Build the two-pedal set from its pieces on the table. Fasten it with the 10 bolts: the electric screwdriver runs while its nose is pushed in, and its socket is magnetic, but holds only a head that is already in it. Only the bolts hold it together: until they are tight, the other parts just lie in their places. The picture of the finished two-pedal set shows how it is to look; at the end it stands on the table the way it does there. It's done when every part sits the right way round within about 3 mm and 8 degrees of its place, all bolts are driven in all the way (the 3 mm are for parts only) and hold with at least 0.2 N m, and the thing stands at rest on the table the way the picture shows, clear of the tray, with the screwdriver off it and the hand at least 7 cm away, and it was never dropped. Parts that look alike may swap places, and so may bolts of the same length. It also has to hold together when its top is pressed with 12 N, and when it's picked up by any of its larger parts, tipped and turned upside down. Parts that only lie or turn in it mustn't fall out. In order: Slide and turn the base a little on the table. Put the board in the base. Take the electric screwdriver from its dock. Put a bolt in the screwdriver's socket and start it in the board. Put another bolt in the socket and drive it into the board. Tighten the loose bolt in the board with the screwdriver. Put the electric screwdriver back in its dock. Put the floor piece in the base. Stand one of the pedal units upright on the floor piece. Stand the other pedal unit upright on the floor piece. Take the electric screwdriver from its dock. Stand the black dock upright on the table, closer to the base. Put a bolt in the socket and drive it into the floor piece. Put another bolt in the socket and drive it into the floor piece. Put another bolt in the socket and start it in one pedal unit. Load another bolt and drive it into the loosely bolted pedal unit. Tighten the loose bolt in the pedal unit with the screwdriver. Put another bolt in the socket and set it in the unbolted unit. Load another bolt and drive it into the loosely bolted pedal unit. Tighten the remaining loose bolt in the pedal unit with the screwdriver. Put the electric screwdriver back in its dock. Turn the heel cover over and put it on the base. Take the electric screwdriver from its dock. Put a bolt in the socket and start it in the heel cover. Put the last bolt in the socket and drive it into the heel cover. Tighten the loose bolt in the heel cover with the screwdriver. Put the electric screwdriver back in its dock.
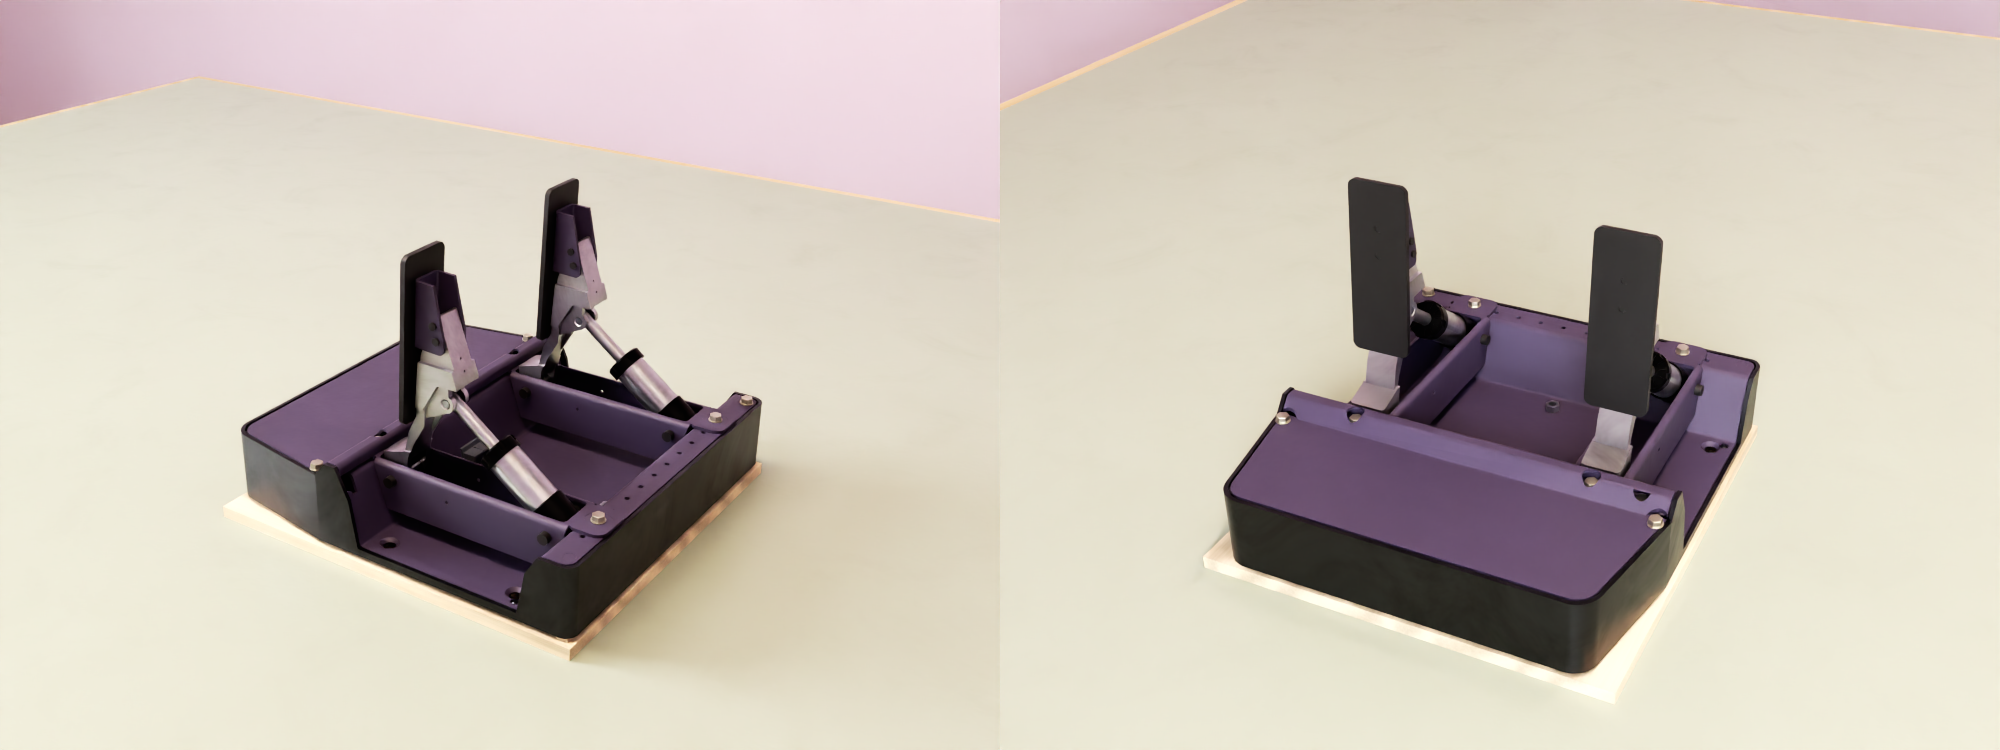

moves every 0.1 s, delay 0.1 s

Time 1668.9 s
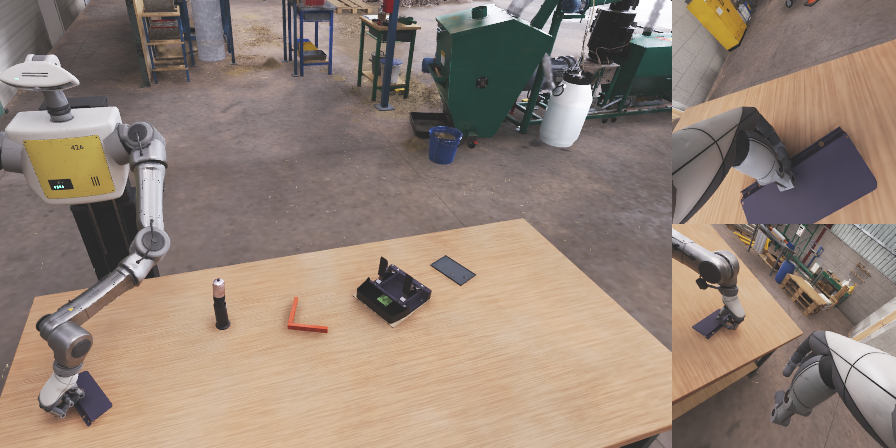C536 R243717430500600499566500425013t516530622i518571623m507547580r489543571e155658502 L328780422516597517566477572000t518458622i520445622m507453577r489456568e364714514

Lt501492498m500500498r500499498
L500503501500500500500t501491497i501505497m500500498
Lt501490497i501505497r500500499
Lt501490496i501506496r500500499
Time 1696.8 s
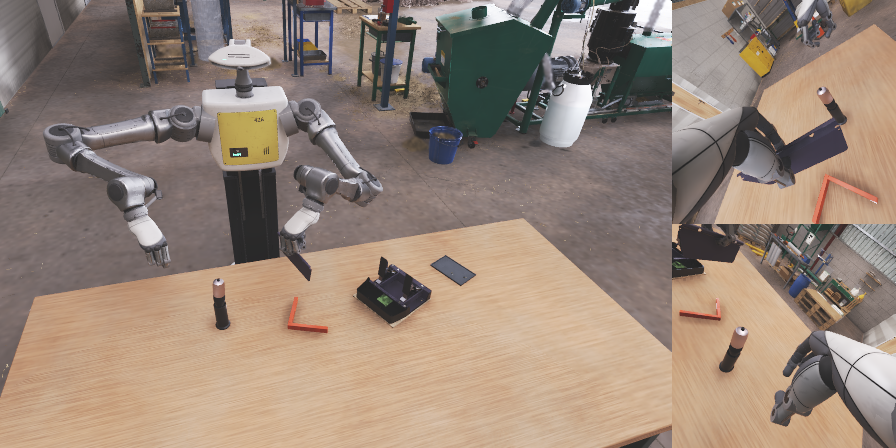C536 R376717498500600499566500425013t516530622i518571623m507547580r489543571e289658572 L475711506505600491570503572000t519456622i521444622m507452568r489454560e531704593

Lt501491496
Lt500491496
L502500502t500491496
L506502503t500490496
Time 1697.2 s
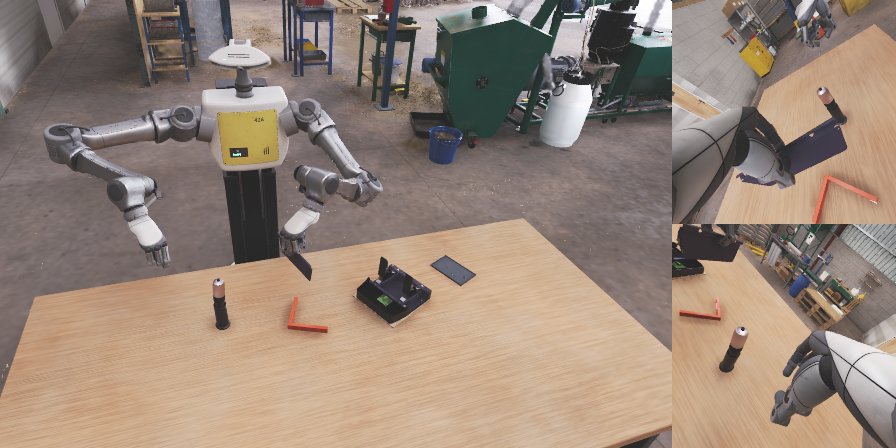C536 R376717498500600499566500425013t516530622i518571623m507547580r489543571e289658572 L475711506505600491570503572000t519456622i521444623m507452568r489454560e532704593

L513507504499500501500t501490496
L522513505497500502500t501490496
L531519507497499503500t501490496
L539523510497499504500t501490496
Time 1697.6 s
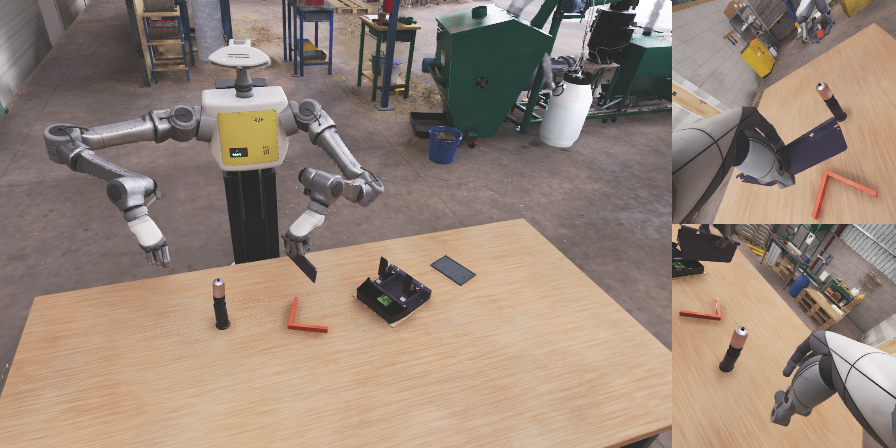C536 R376717498500600499566500425013t516530622i518571623m507547580r489543571e289658571 L482716507503599489569506572000t519456622i521444623m507452568r489454560e536708600

L543525511496499504500t501490496
L545527511496500504500t501490496
L545527509496500503500t501490496
L544527509496499503500t501490496
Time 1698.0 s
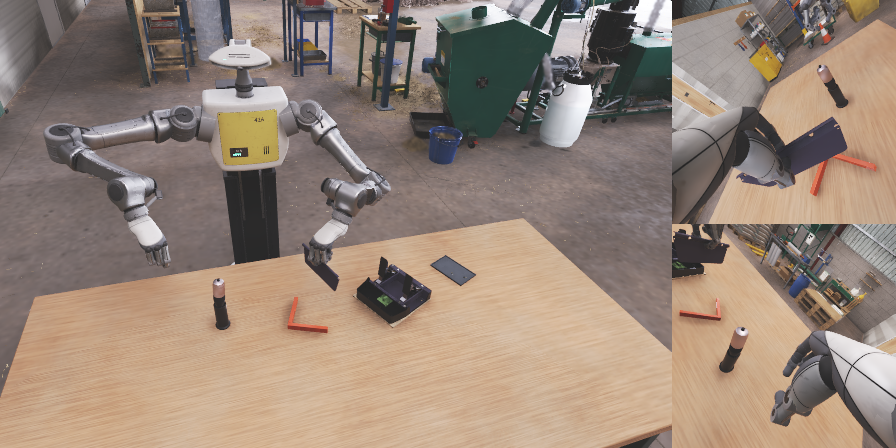C536 R376717499500600499566500425013t516530622i518571623m507547580r489543571e289658572 L500727510497599484568514572000t519456622i521444623m507452568r489454560e544715613

L543527509496499504500t501490496
L544527509496499504500t501490496
L544527509496499503500t501490496
L544527508496499503500t501490496
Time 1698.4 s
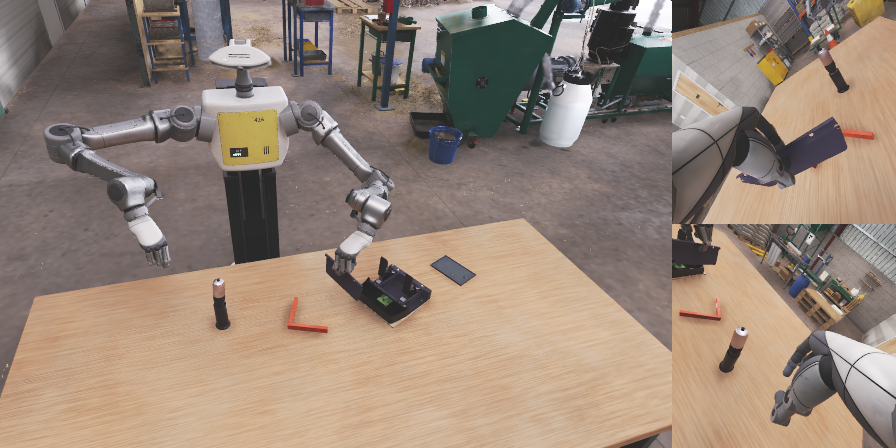C536 R376717499500600499566500425013t516530622i518571623m507547580r489543571e289658571 L516737512492598479567520572000t519456622i521444623m507452568r489454560e547718622

L542527508496499503500t501490496
L539526509496499503500t501490496
L533524509497499502500t501490496
L524522507498500502500t501490496
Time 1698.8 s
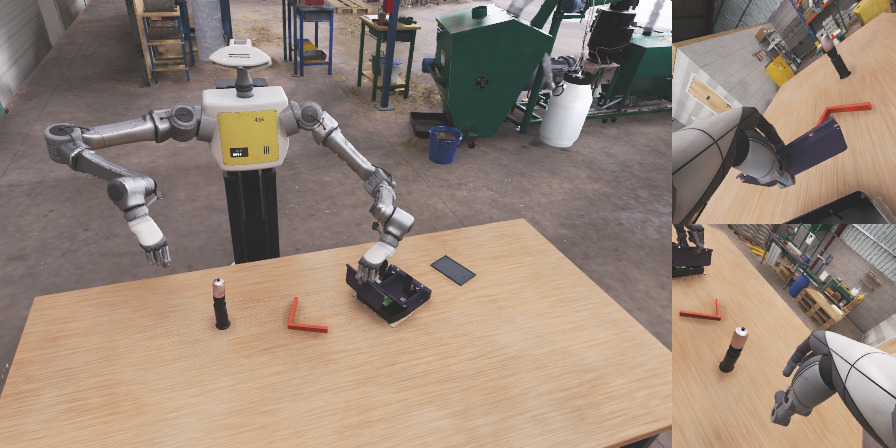C536 R376717499500600499566500425013t516530622i518571623m507547580r489543571e289658571 L533749514488596474565528571000t519456622i521444623m507452568r489454560e549720629

L516520505499500501500t501490496
L508516504t501490496
L503511503t501490496
L500507502t501490496
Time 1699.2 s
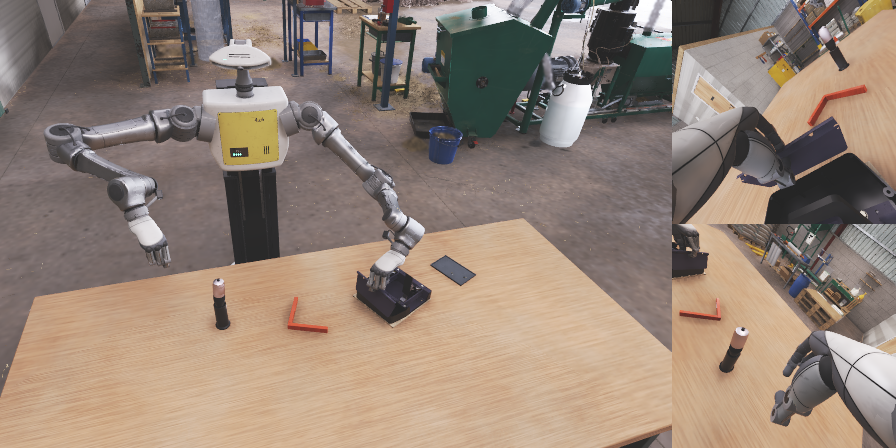C536 R377717499500600499566500425013t516530622i518571623m507547580r489543571e289658571 L541758515486595472564530571000t519456622i521444623m507452568r489454560e549722631

L500504502t501490496
Lt501490496
Lt501490496
Lt501490496
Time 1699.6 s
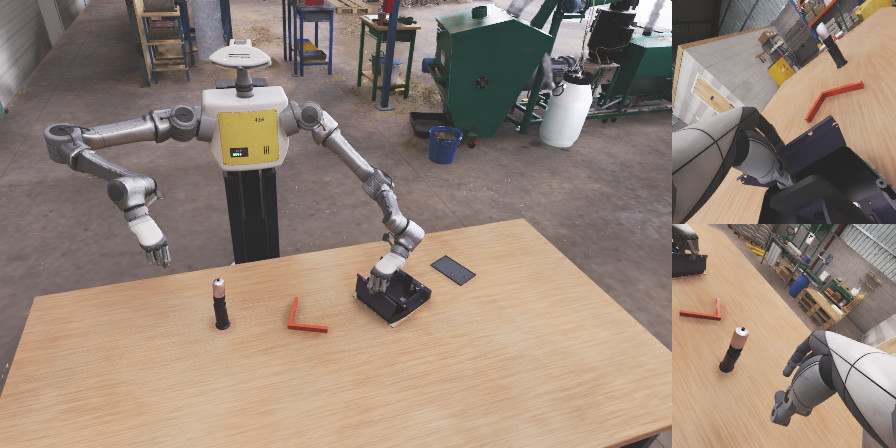C536 R376717499500600499566500425013t516530622i518571623m507547580r489543571e289658571 L541761516486595472564530571000t519456622i521444623m507452568r489454560e548723631

hold
L500498501499500500500
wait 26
Li501510494
hold
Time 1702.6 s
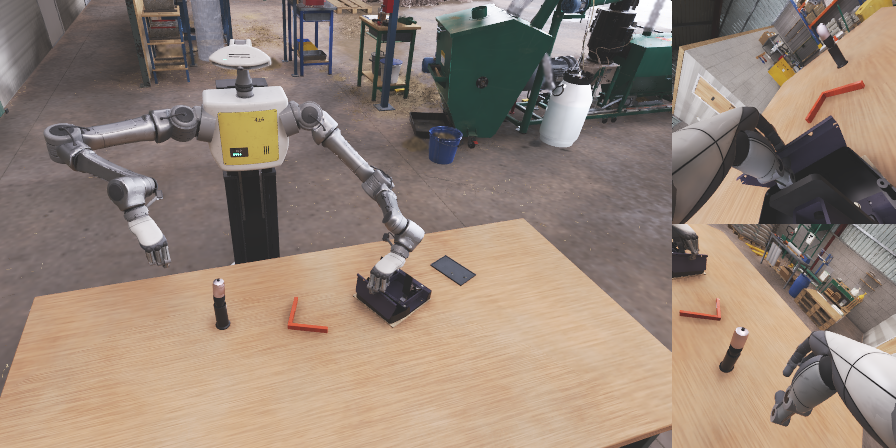C536 R376717499500600499566500425013t516530622i518571623m507547580r489543571e289658571 L542760516486595471564531571000t519456622i520444623m507452568r489454560e548723632

Li502509494
hold
hold
hold
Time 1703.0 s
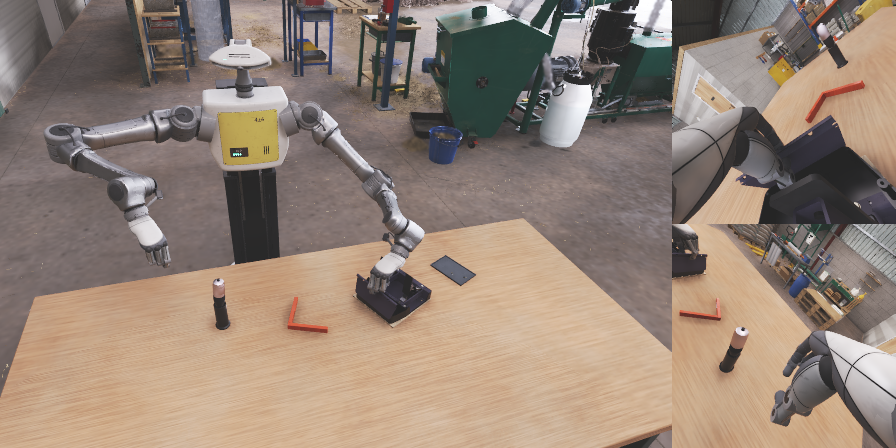C536 R376717499500600499566500425013t516530622i518571623m507547580r489543571e289658571 L542760516486595471564531570000t519456622i520444622m507452568r489454560e548723632

hold
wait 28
Lt502491496i502509495
L501499502500502500500t502492497i502508496
L503499503499505499500t502493497i501507496
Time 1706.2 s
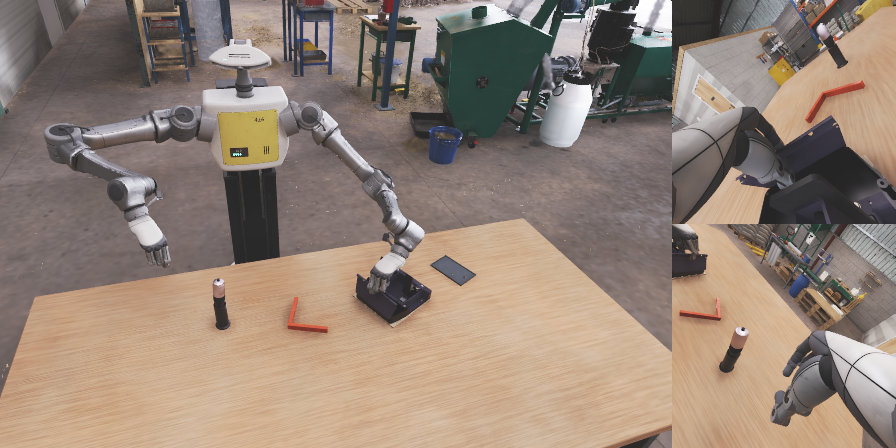C536 R376717499500600499566500425013t516530622i518571623m507547580r489543571e289658571 L542760516486595471564531570000t519456622i520444623m507452568r489454560e548723632

L505500506497507500500
L508501509496507501500
L509502510495505502500t502494497
L509504510495502503500i501506496
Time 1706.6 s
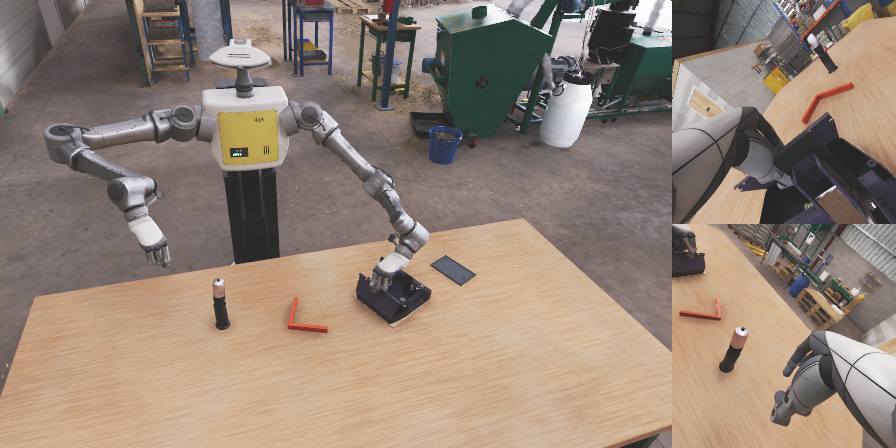C536 R376717499500600499566500425013t516530622i518571623m507547580r489543571e289658571 L545761518482593468570535562000t518457622i520443623m507452568r489454560e549722632

L508506510496500503500
L508507510497499502500
L508507509498498500500i501507497
L507507508499498499500t502492497
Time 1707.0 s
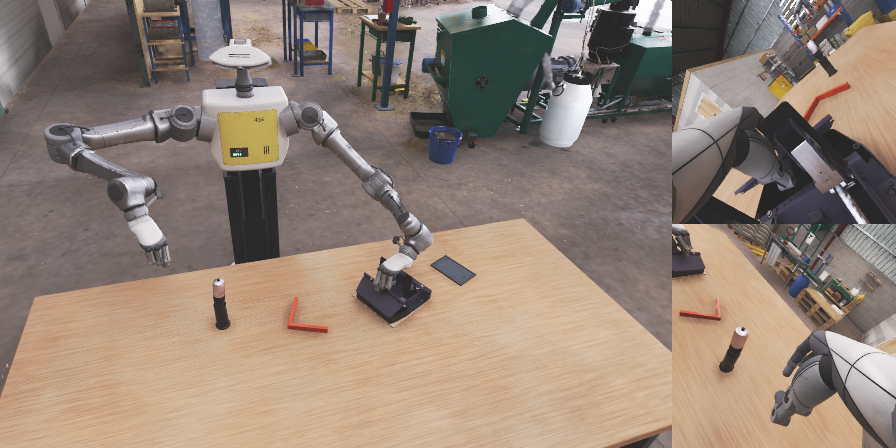C536 R376717499500600499566500425013t516530622i518571623m507547580r489543571e289658571 L547764521479591463569540561000t518458623i519442623m507452568r489454560e548724634

L506505506501498498500
L504504505502498498500t502493498
L503503504t502495498i501505498m500500501r500500501
Lt502495497m500500503r500501502
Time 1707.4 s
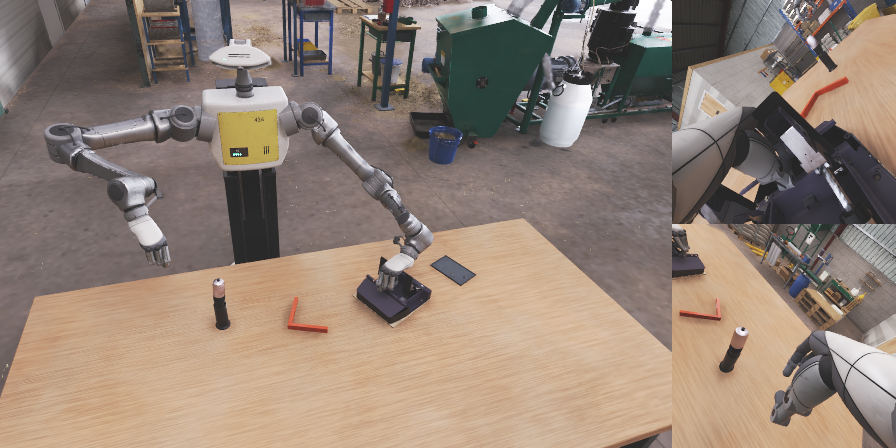C536 R376717499500600499566500425013t516530622i518571623m507547580r489543571e289658571 L550766523482591463567539563000t518459624i519442623m507452568r489454560e549725637

L501501503t502494497i501504499r500501503
L501500502501500499500t502494497m500500503
Lt501493497r500500502
Lt501493497
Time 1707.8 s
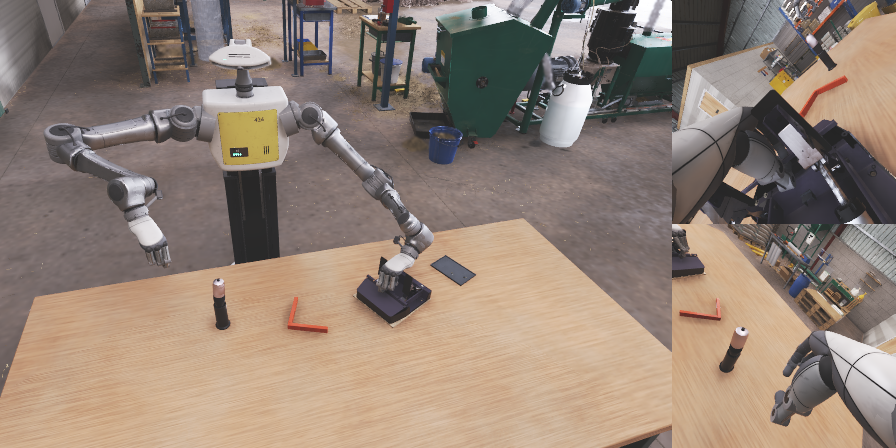C536 R376717499500600499566500425013t516530622i518571623m507547580r489543571e289658571 L550766523482592464567538563000t518460624i520442622m507452571r489455563e549725637

Lt501493497
Lt501493497
Lt501493497
Lt501493497
Lt501493497m500501501
Lt501493497
Lt501493497
Lt501493497
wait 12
L501500503500499499500
L501501504
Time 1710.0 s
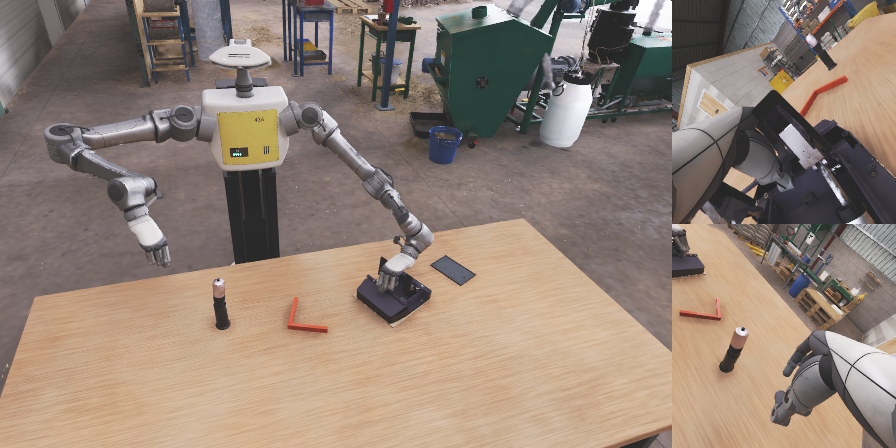C536 R376717499500600499566500425013t516530622i518571623m507547580r489543571e289658571 L550766523483592464567538563000t518460624i520442622m507453573r489455564e549725637

L502501504
L502501503500499500500
hold
L500500502
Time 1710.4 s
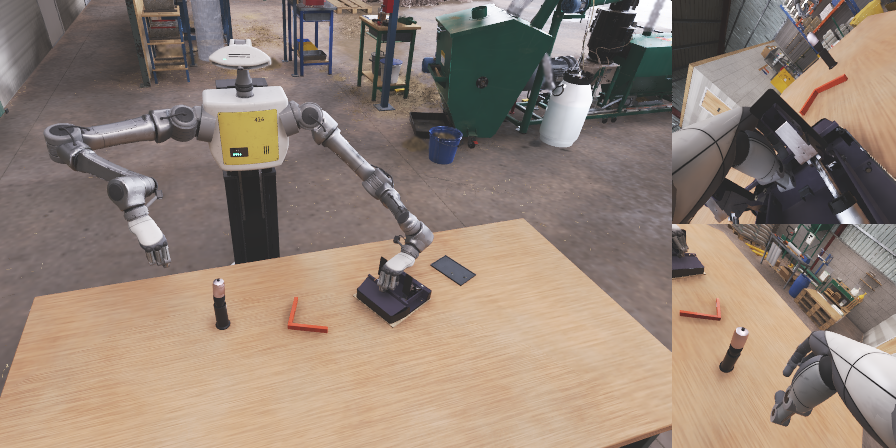C536 R376717499500600499566500425013t516530622i518571623m507547580r489543571e289658571 L551767525483592463566538565000t518460624i520443622m507453573r489455564e549725639

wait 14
Li500503500
hold
hold
hold
hold
Lt501493496
Lt501493496
L500500500t500496498i500502500
L499500500499501500500t500500501i500501500
L498500500498503501500t500501500i500499500
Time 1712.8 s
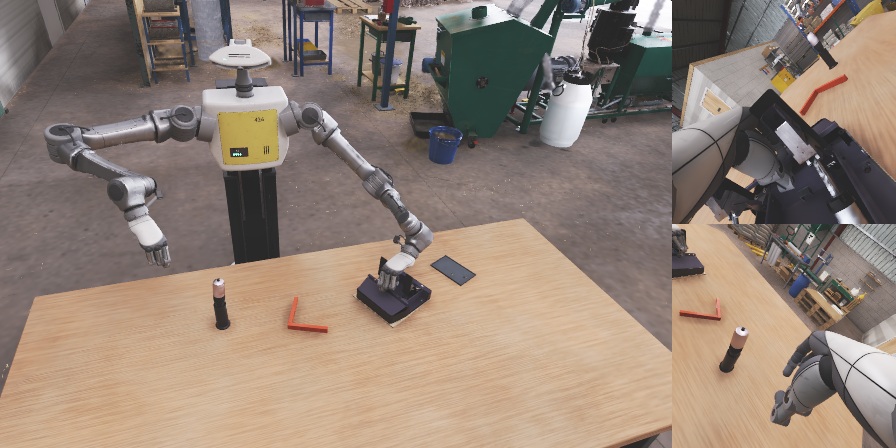C536 R376717499500600499566500425013t516530622i518571623m507547580r489543571e289658571 L551767525483591463566538565000t518460624i520443622m507453573r489455564e549726639

L498500499498504501500
L497500498501503499500t500499499
L496500497505502495500
L496501498508501491500t500502499i500496500
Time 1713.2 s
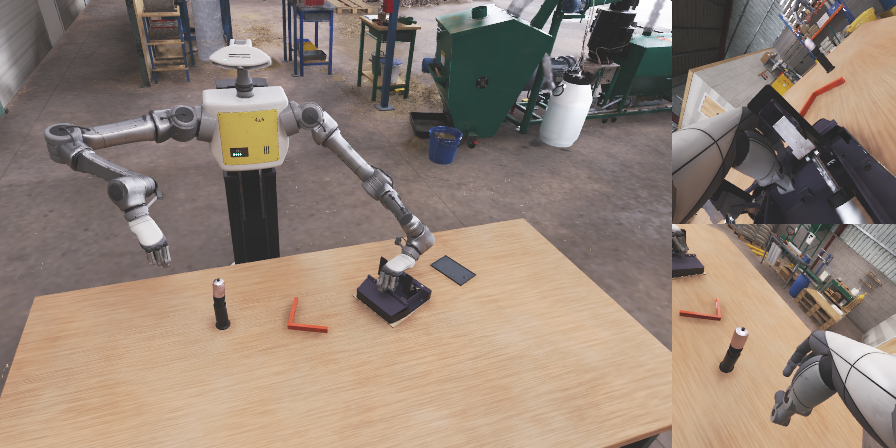C536 R377717499500600499566500425013t516530622i518571623m507547580r489543571e289658571 L550767524481591463569540561000t517462624i520442622m507453573r489455564e548725637

L496501497510500489500t499506498i498490501m500500502r500501502
L496501497510500489500t500502498i499493502
L497501497509500490500t500503498i498491502m500500502r500501504
L497500498507500492500t499505499i498489502m500500502r500501504
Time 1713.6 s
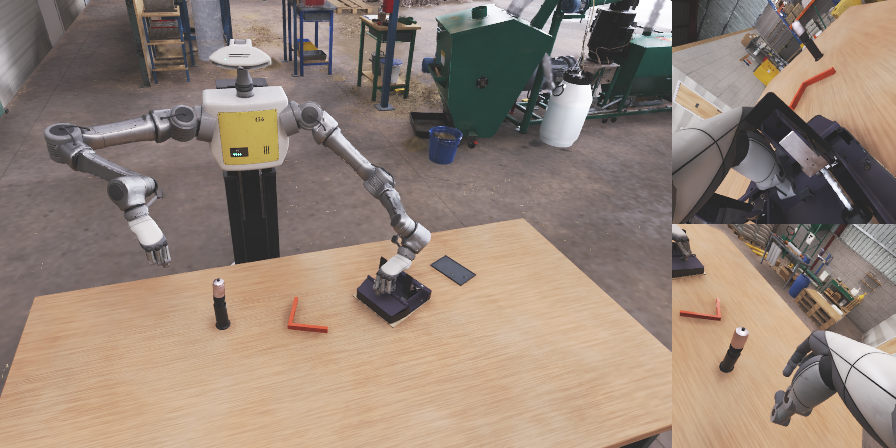C536 R376717499500600499566500425013t516530622i518571623m507547580r489543571e289658571 L549769523494597475574521564007t517467623i519435622m507453574r489456566e550722634

L498501500505500494500t499507498i497483502m499500502r500501504
L500501501504500496500t500504499i498488502m499500504
L500500501503500497500t499505499i498489501m500500504
L500499502t499507500i498490501m500500503r500500501
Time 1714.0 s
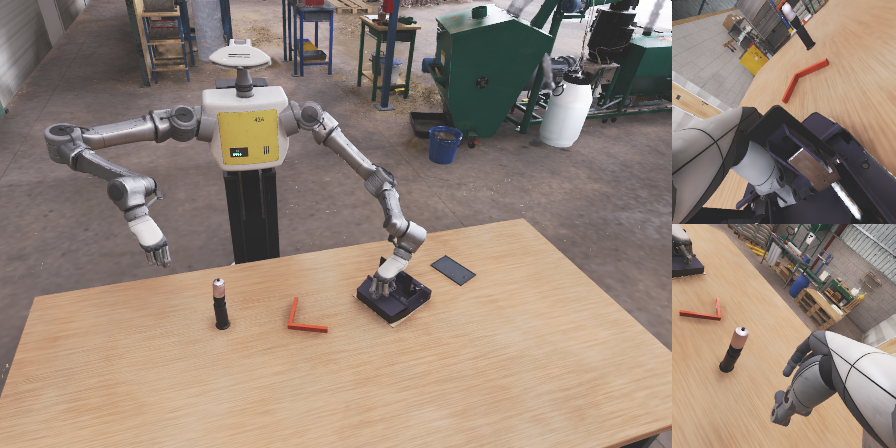C536 R376717499500600499566500425013t516530622i518571623m507547580r489543571e289658571 L549769523502598483575510566021t516474621i517421623m507453577r489457570e550720631

L500500502501500498500
L501500503t499505500i500502500
L501500503t500502500i501508500
L502501503t500497500i501507500
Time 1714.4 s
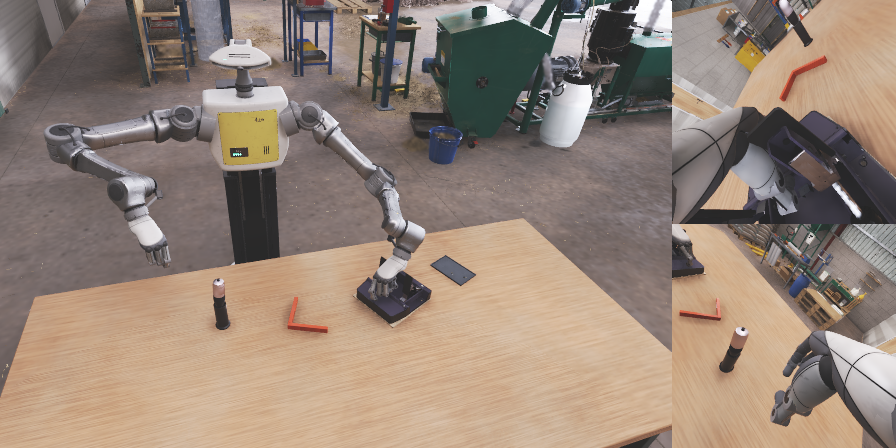C536 R376717499500600499566500425013t516530622i518571623m507547580r489543571e289658571 L549769523505599485575506566032t515481621i516412624m507453580r489457571e551720631

L503500503t501493500i501507499m500500497r500499497
L503500503t501491499i501507498r500500497
L503500503501500500500t500492499i501507497m500500496r500500497
Lt499503501i499497501m500500503r500500503
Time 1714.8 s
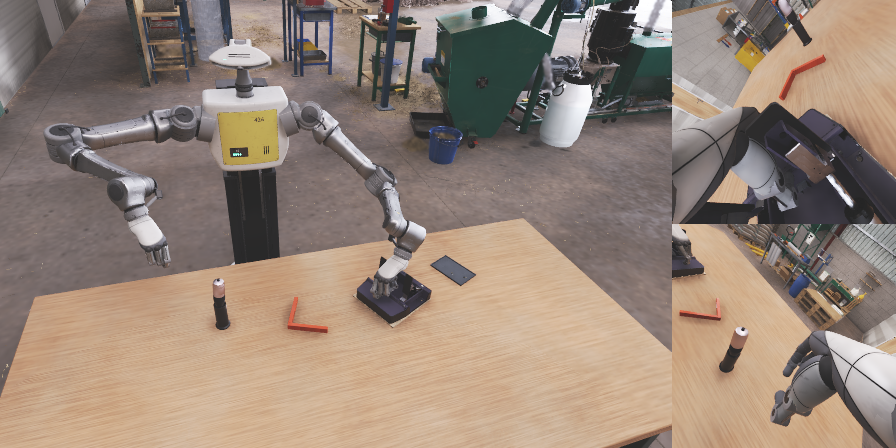C536 R376717499500600499566500425013t516530622i518571623m507547580r489543571e289658571 L550770524505599485575506566022t515476621i517422623m507453578r489456569e551720632

L500499502r500500503
Li499495501m500500503
hold
Li500498500
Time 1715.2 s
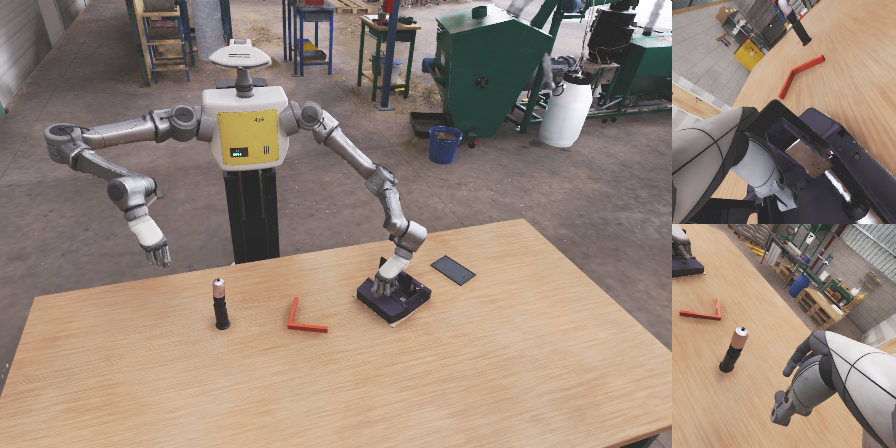C536 R376717499500600499566500425013t516530622i518571623m507547580r489543571e289658571 L551770525505599485575506566025t515478622i517421623m507453580r489457571e551719632

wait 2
Li500498501
L500497500
L500494500
L500486500i499500500
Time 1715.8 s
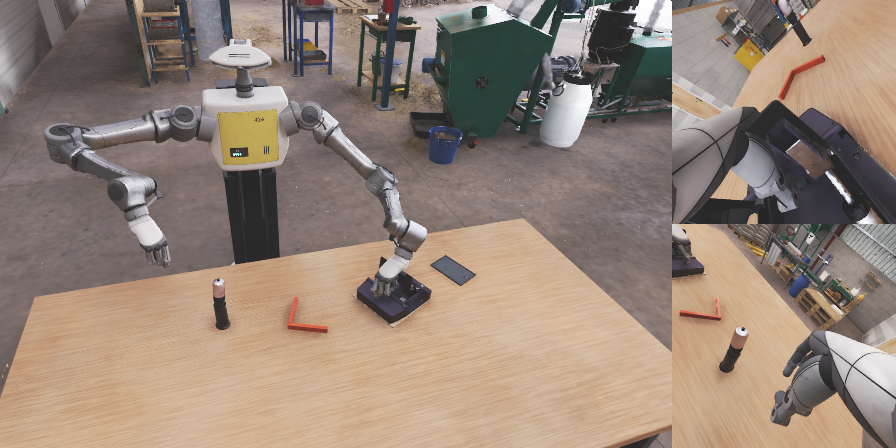C536 R376717499500600499566500425013t516530622i518571623m507547580r489543571e289658571 L551769525505599485575506566027t515479622i517418624m507453580r489457571e551719632

L500479501i500501500
L500473501
L500472501i500501500
L500477501
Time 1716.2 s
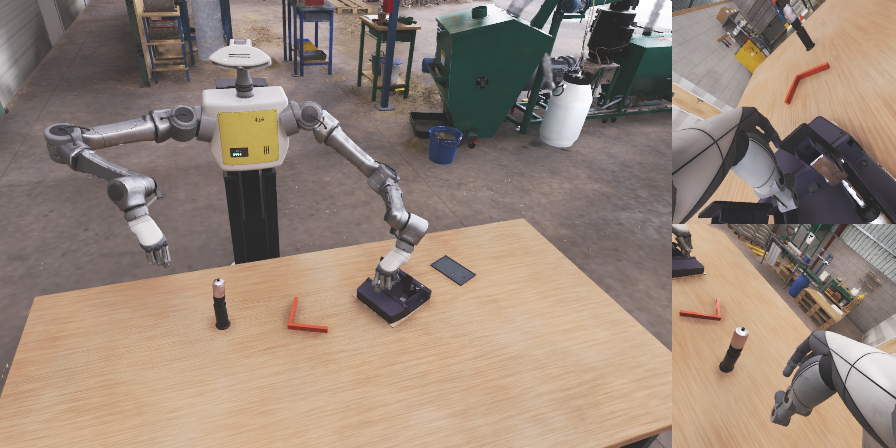C536 R376717499500600499566500425013t516530622i518571623m507547580r489543571e289658571 L551761524505599485575506566026t515479622i517419624m507453580r489457571e553717632

L500485501
L500492501
hold
hold
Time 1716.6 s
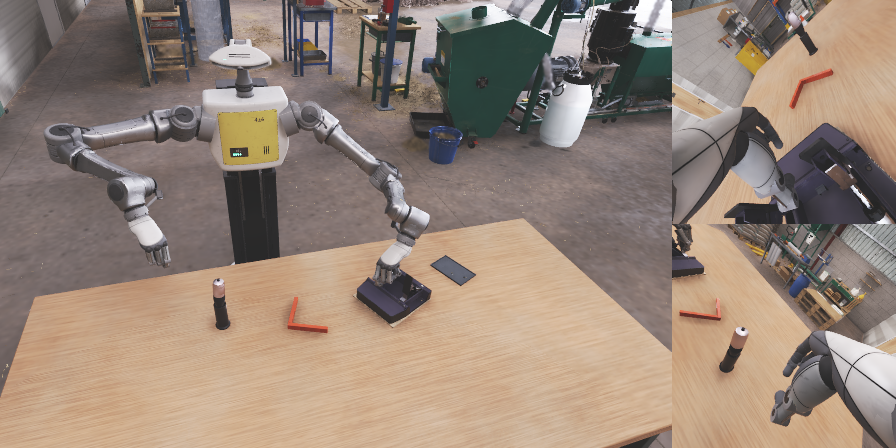C536 R376717499500600499566500425013t516530622i518571623m507547580r489543571e289658571 L551755525505599486575506566026t515479622i517420624m507453580r489457571e555714632

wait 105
Rt500499501i500502502m500499501
Rt498492507i500512509m499501514r500499506
Rt495477512i501527513m498512536r499503530
Rt494468509i503534508m499544549r498533555
Rt495469502i506526501m500556537r498564550
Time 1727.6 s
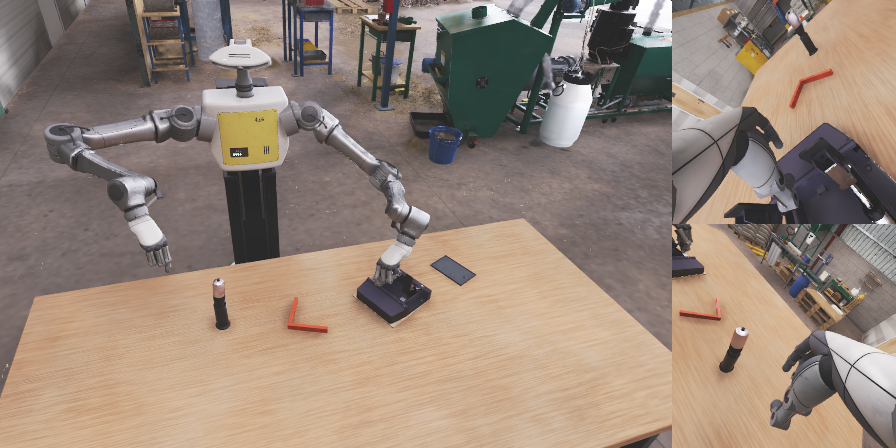C536 R376717499500600499566500425055t512509634i519600636m505562619r488548606e289658571 L551755525505599486575506566026t515479622i517420624m507453580r489457571e555714632

Rt497481499i506512499m502545516r501563525
Rt499492499i504504499m502526502
Rt500498500m501512500r501514498
Rm500506500
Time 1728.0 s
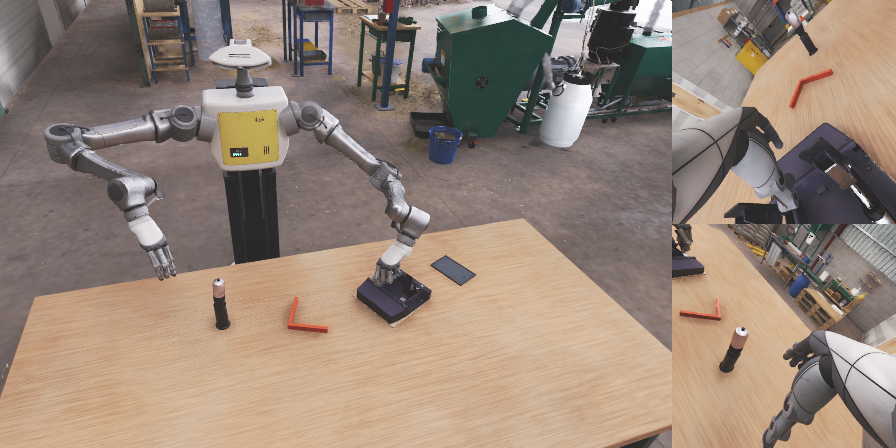C536 R376717499500600499566500425103t509490633i525612635m507611635r489611632e289658571 L551755525505599486575506566026t515479622i517420624m507453580r489457571e555714632

hold
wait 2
L499497501
R501500501501501498500 L499491502500499500500
R502501501501502495500 L498482503500498500500
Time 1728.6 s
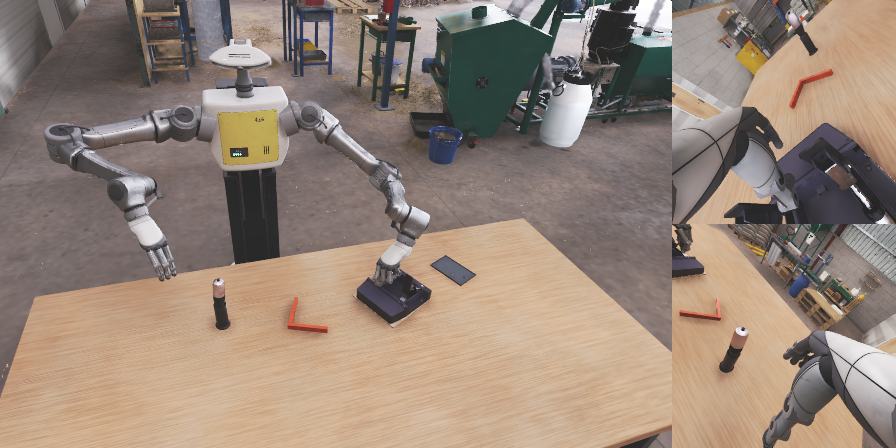C536 R376717499500600499566500425103t509490633i525612635m507612635r489613631e289658571 L551755525505599486575506566026t515479622i517420624m507453580r489457571e555714632

R504503501502503491500 L497470504500496500500
R506505501503503488500 L495458505500495501500
R507507502504504485500 L495450506501494501500
R508508502505505484500 L494448507502493502500
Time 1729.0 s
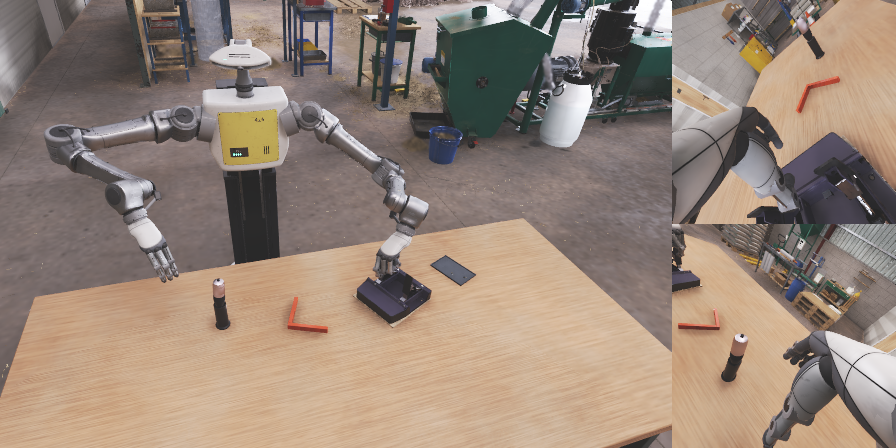C536 R379719499514599503562493422103t509490633i525612635m507612635r488613631e288661573 L550741526506599486571506570026t515479622i517420624m507453580r489457571e559708634

R507509501505506483500 L493448508502492502500
R507509501505506482500 L492453510501491502500
R508509502505506483500 L490464512502489502500
R509510502506506483500 L489477514502486502500
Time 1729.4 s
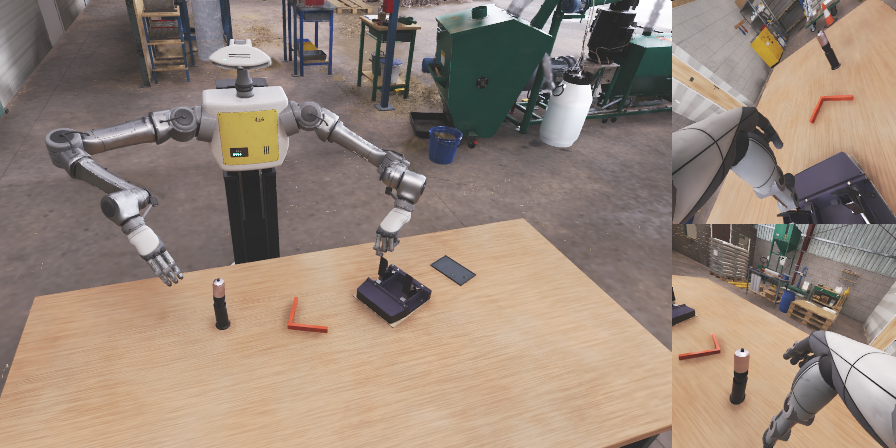C536 R383722499535593507554485417103t509490633i525612635m507612635r488613631e286665575 L547723529505599489563505578026t515479622i517420624m507453580r489457571e562703636

R509510502506507483500 L487488516503484503500
R509510502505507483500 L486495518503483503500
R508510502505507483500 L485499518503482503500
R509510502506506483500 L485499517503482503500
